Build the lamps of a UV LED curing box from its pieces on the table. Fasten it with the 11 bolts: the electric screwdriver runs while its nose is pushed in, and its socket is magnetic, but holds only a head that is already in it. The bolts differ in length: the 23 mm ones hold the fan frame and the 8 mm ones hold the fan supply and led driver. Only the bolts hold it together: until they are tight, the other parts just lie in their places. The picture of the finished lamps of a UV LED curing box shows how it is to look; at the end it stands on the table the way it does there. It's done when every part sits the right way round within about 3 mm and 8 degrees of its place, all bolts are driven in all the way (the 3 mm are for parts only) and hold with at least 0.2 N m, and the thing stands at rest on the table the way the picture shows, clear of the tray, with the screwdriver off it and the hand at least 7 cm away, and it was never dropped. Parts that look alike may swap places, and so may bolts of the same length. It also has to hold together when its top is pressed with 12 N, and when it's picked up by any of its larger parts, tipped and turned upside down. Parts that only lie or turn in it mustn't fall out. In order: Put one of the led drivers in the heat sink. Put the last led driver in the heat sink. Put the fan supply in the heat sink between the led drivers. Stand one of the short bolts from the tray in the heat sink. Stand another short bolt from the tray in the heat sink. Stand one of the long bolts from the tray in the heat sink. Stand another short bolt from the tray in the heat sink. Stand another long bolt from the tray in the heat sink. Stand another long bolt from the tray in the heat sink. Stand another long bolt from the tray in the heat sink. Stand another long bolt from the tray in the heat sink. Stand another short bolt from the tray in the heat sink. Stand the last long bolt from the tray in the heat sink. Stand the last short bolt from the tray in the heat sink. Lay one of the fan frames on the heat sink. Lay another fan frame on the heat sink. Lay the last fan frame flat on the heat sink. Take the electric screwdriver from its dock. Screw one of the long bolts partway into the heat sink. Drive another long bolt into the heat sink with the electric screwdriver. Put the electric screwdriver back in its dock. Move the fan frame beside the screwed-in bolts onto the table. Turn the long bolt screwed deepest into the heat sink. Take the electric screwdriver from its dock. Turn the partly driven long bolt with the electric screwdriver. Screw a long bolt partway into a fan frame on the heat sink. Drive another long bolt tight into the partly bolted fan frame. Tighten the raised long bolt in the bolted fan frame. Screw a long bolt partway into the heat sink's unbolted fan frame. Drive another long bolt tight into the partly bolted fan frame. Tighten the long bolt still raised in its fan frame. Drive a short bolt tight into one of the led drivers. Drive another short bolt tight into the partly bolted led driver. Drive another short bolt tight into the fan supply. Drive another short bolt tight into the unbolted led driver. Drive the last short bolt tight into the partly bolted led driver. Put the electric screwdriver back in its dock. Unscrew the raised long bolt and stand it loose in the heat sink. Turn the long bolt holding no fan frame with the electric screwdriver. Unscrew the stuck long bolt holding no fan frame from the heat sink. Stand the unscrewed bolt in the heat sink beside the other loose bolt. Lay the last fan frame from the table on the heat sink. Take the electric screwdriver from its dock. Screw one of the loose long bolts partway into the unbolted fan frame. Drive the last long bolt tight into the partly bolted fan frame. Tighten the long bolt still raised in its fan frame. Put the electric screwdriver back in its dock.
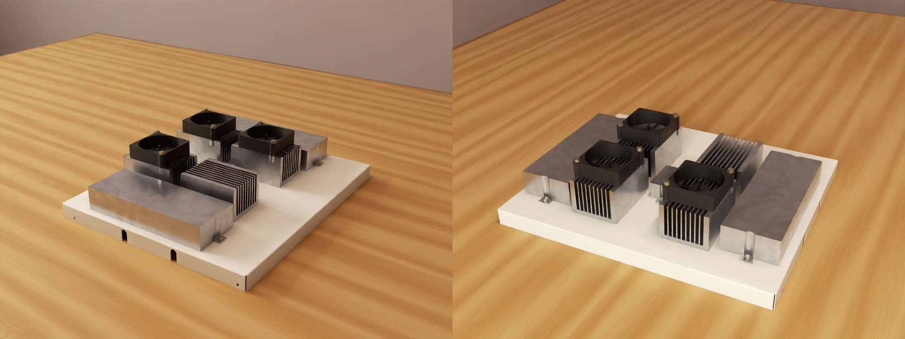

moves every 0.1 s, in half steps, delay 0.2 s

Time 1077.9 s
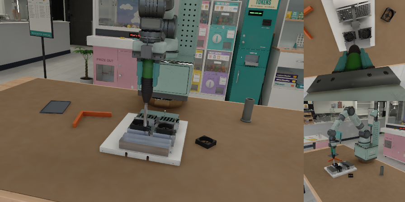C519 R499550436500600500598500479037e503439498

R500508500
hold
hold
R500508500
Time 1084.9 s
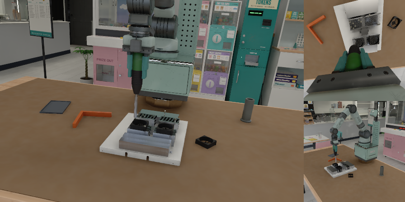C519 R490548450500600500598500479037e502432507

R499502498
hold
R499500498
R499500498
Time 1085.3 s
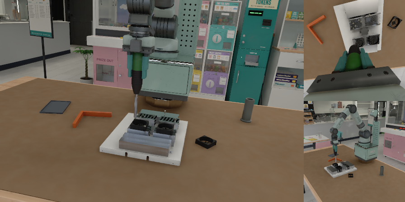C519 R490548450500600500598500479037e502432507

hold
hold
R500498500
R501498502
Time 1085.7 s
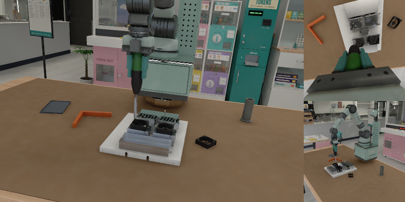C519 R490548450500600501598500479037e502432507

hold
R500500500
hold
hold
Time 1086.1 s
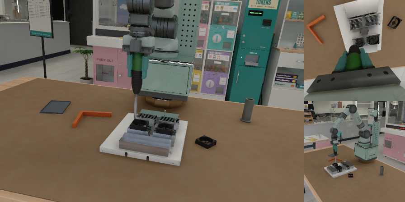C519 R490548450500600500598500479037e502432507

hold
hold
hold
hold
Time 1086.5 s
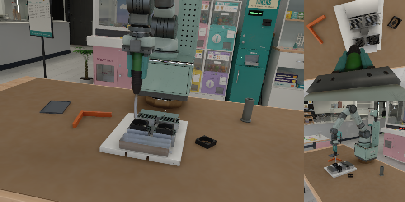C519 R490548450500600500598500479037e502432507

hold
hold
hold
R499504503
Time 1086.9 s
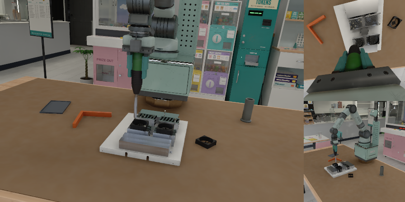C519 R490548450500600500598500479037e502432507

R499506503
hold
R500506500500500500500
hold
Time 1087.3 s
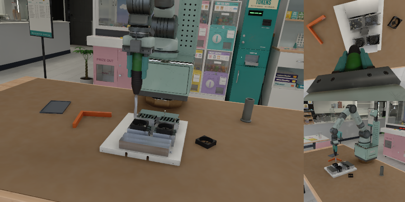C519 R490548450500600500598500479037e502432507

R500506500
hold
R500506500
hold
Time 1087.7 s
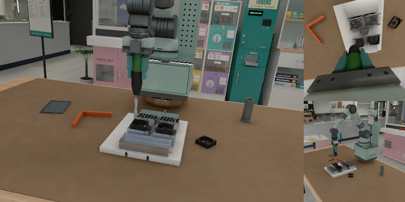C519 R490549450500600500598500479037e502432507

R500506500
hold
R500506500
R500506500
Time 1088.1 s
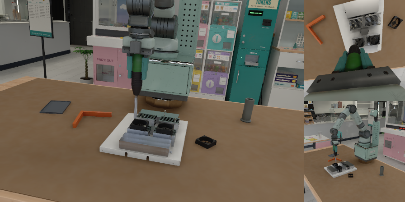C519 R490549450500600500598500479037e502433507

R500506500
R500506500
hold
R500506500
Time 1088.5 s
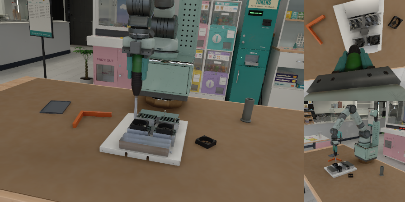C519 R490549450500600500598500479037e502433506

hold
R500506500
hold
hold
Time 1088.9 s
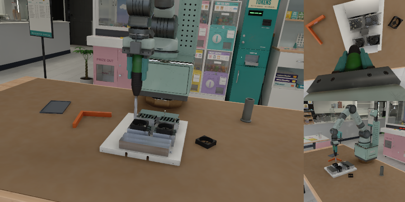C519 R490549450500600500598500479037e502433506

hold
hold
R500506500
hold
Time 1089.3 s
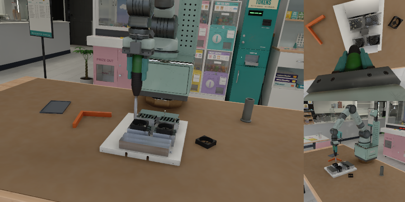C519 R490550450500600500598500479037e502433506

R500506500
R500506500
hold
R500508500
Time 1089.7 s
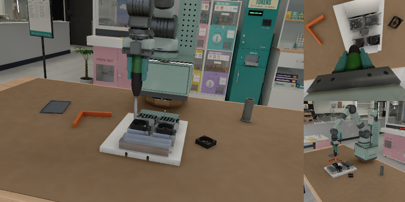C519 R490550450500600500598500479037e502433506

hold
R500506500
hold
R500506500
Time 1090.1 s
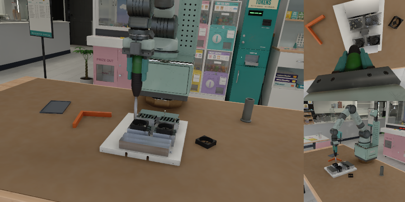C519 R490550450500600500598500479037e502433506

hold
hold
hold
R500506500
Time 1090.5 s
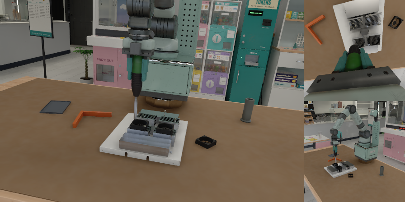C519 R490550450500600500598500479037e502433506

hold
hold
hold
hold
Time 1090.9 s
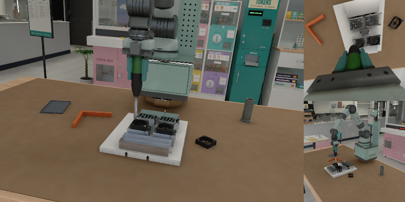C519 R490550450500600500598500479037e502433506

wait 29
R500500500
R500484500
R503466505
R516454528
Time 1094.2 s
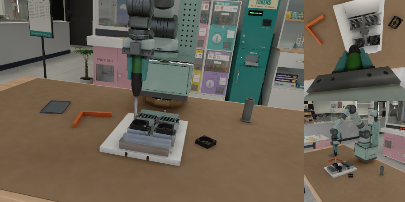C519 R490549450500600500598500479037e502433507

R528452551
R533470567
R531490566
R523510547
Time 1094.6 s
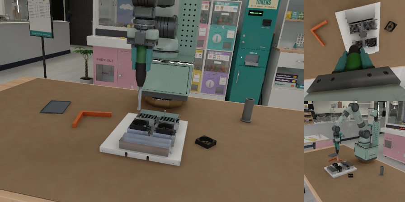C519 R494541459500600500598500479037e506426518

R514518527
R506514513
R502506503
R500502500
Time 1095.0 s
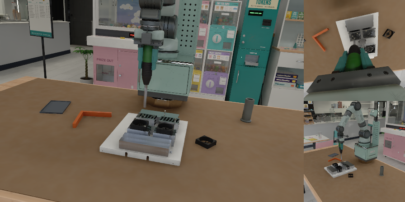C519 R498544466500600500598500479037e507425520

R500504500
R500504500
hold
hold
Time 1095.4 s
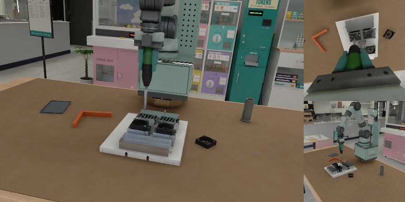C519 R498545466500600500598500479037e507425519

R500498500
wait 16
R500504500
R500514500
R500520500
R500520500
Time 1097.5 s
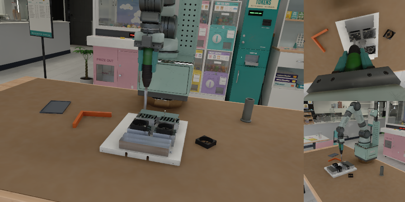C519 R498546466500600500598500479037e506426518

R500518500
R500516500
R500512500
R500508500
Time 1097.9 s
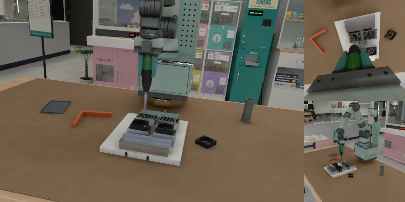C519 R498551466500600500598500479037e506428515

R500506500
R500506500
R500506500
R502508499
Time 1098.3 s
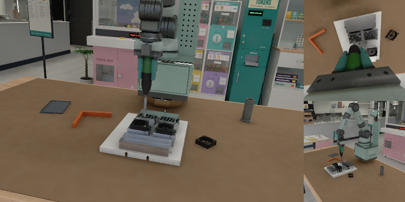C519 R498553466500600500598500479037e506428513

R500510500
R500512500
R500510500
hold
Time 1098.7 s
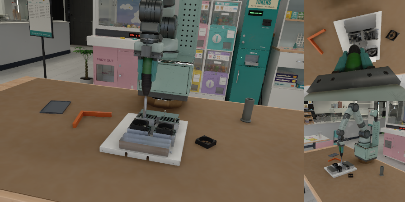C519 R498554466500600500598500479037e505429512

hold
hold
hold
hold
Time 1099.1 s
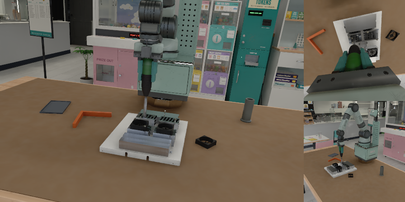C519 R498554466500600500598500479037e505429512

hold
hold
hold
hold
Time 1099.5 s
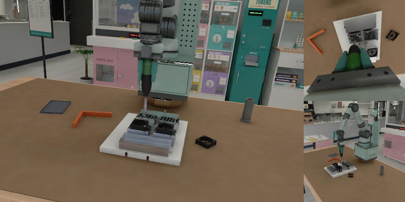C519 R498554466500600500598500479037e505429512

hold
hold
hold
R498492501
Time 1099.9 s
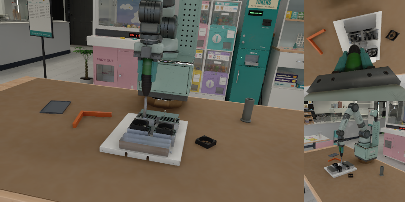C519 R498554466500600500598500479037e505429512

R498472501
R505448494
R513428479
R527428455
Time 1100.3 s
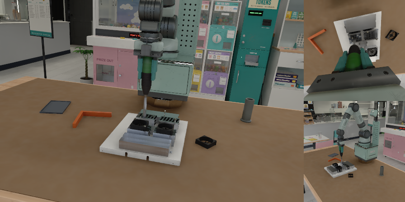C519 R498551466500600500598500479037e506427516

R542440430
R551460422
R551476426
R540496449
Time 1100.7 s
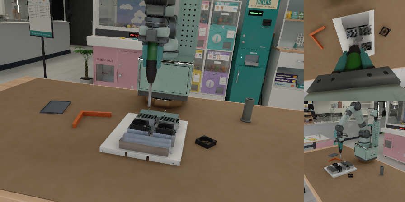C519 R504538456500600500598500479037e510426516

R528512466
R513516484
R505512494
R501504497
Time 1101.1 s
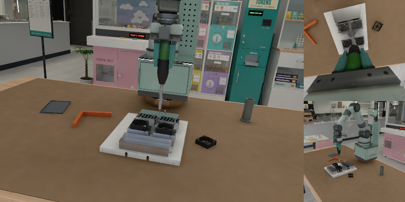C519 R512538446500600500598500479037e511430510

R498504501
R498504501
R498504501
R499502498
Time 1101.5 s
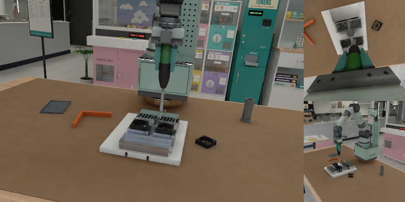C519 R512540446500600500598500479037e511430509

hold
R500498500
hold
hold
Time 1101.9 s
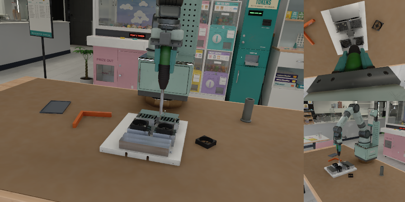C519 R512541446500600500598500479037e511430509

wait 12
R500502500
R500506500
R500508500
R500508500
R500508500
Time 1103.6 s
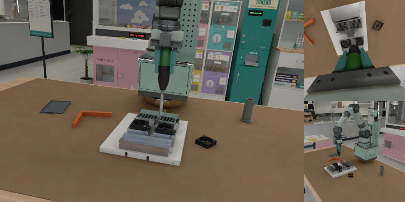C519 R512542446500600500598500479037e511431508

R498508501
R499508503
R500498500
hold
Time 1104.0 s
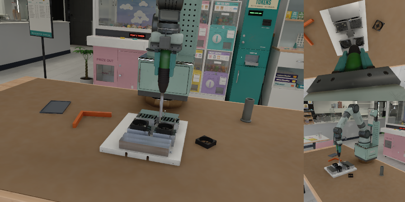C519 R512544446500600500598500479037e511431507

R499492498
hold
hold
hold
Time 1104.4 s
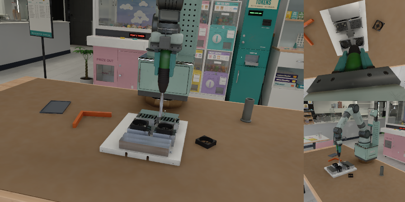C519 R511544446500600500598500479037e511431507

hold
R500498500
hold
R500500500
hold
R501500502
R503500501
R503500501
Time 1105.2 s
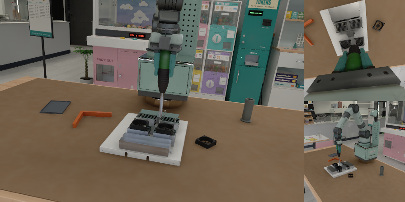C519 R512544446500600500598500479037e511431507

R502500499
R502500499
R502500499
R500500500
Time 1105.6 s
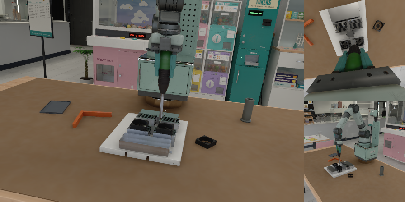C519 R512545446500600500598500479037e511432507

R500500500
R500500500
hold
hold
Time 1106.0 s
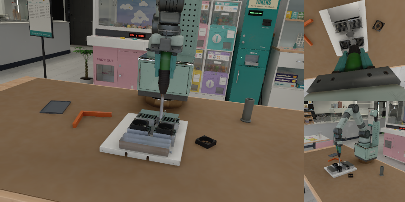C519 R512545446500600500598500479037e511432506

R500498500
hold
hold
R500500500
R498502501
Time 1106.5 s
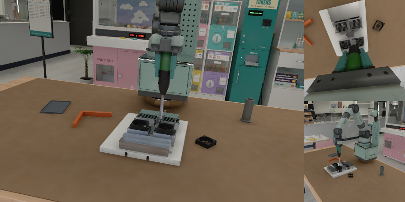C519 R512545446500600500598500479037e512432506

R498506501
R497508499
R498508501
R498508501
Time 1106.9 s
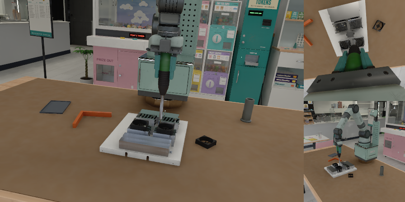C519 R512546446500600500598500479037e511432506

R500506500
R500498500
R500496500
hold
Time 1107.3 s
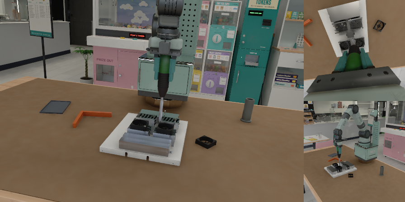C519 R512548446500600500598500479037e511433505

hold
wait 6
R501500497
hold
R498500497
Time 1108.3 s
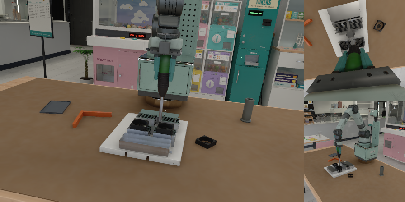C519 R512547446500600500598500479037e511433505

hold
R498498497
R501498497
hold
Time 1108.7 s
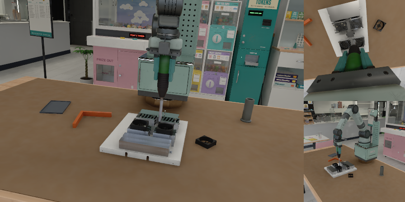C519 R511548445500600500598500479037e511433505

R500500500
hold
hold
R501500502
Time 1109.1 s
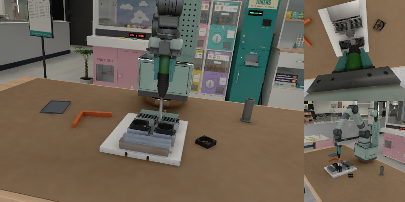C519 R511548445500600500598500479037e511433505

hold
hold
hold
hold
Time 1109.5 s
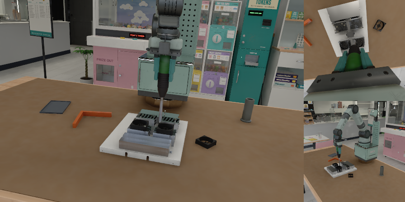C519 R512548445500600500598500479037e511433505

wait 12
R500502500
R499504498
R499506498
R500508500
R498508501
hold
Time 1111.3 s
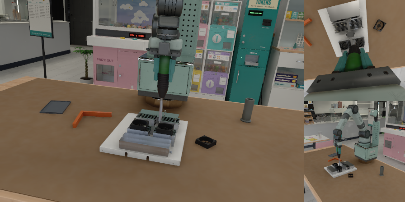C519 R511548445500600500598500479037e511433504

R500506500
hold
hold
hold
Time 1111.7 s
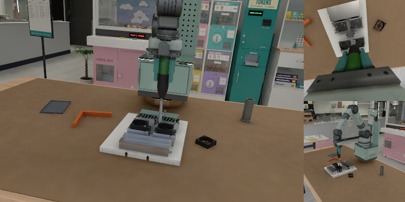C519 R512548445500600500598500479037e511433504

hold
hold
hold
hold
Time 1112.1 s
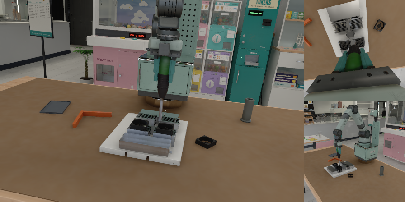C519 R512548445500600500598500479037e511433504

hold
hold
hold
hold
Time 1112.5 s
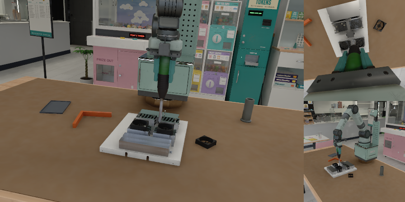C519 R512549445500600500598500479037e511433504

hold
hold
hold
hold
